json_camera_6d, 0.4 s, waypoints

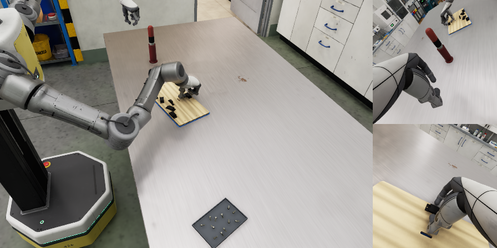R 7 -137 1314, -11 61 79, 84 -37 40, 15, tips 16 29 122, 17 73 124, 7 48 74, -11 44 67. L -316 -581 1592, 1 74 67, -85 -36 40, 7, tips 17 -34 122, 18 -68 124, 7 -47 80, -11 -43 71. Base. Camera 794, 0 -74 -67
{"right": {"position": [0.007, -0.137, 1.314], "rotation": [-0.535, -0.704, 0.467, 0.837, -0.368, 0.405], "gripper": 0.015, "thumb": [0.016, 0.029, 0.122], "index": [0.017, 0.073, 0.124], "middle": [0.007, 0.048, 0.074], "ring": [-0.011, 0.044, 0.067]}, "left": {"position": [-0.316, -0.581, 1.592], "rotation": [-0.535, 0.572, -0.622, -0.845, -0.356, 0.399], "gripper": 0.007, "thumb": [0.017, -0.034, 0.122], "index": [0.018, -0.068, 0.124], "middle": [0.007, -0.047, 0.080], "ring": [-0.011, -0.043, 0.071]}, "base": [0.000, 0.000, 0.000]}

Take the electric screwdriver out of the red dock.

{"right": {"position": [0.009, -0.148, 1.300], "rotation": [-0.535, -0.704, 0.467, 0.837, -0.368, 0.405], "gripper": 0.016, "thumb": [0.016, 0.028, 0.122], "index": [0.017, 0.073, 0.124], "middle": [0.006, 0.048, 0.079], "ring": [-0.011, 0.044, 0.070]}, "left": {"position": [-0.316, -0.581, 1.592], "rotation": [-0.535, 0.572, -0.622, -0.845, -0.356, 0.399], "gripper": 0.007, "thumb": [0.017, -0.034, 0.122], "index": [0.018, -0.068, 0.124], "middle": [0.007, -0.047, 0.080], "ring": [-0.011, -0.043, 0.071]}, "base": [0.000, 0.000, 0.000]}
